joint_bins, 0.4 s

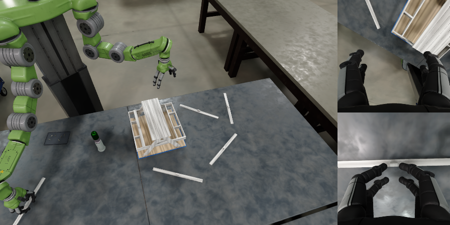R joints 49 25 22 38 148 103 -22, 428 -591 791, 1 0 -100, -52 85 -1, 25, tips 18 -21 146, 18 20 146, -18 20 146, -18 -20 146. L joints 28 -11 91 37 69 -158 131, 460 398 1035, 0 0 -100, 0 -100 0, 126, tips 18 74 147, 18 -74 147, -18 -74 147, -18 74 147. Torso joints 757. Base. Camera 1148 -278 1909, -43 45 -78, 72 70 0

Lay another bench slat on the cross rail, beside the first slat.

128 133 120 123 132 120 132 61 128 128 128 128 128 128 128 128 128 128 128 128 128 128 128 128 128 128 128 255 128 128 128 128 128 128 128 128 128 128 128 128 128 128 128 128
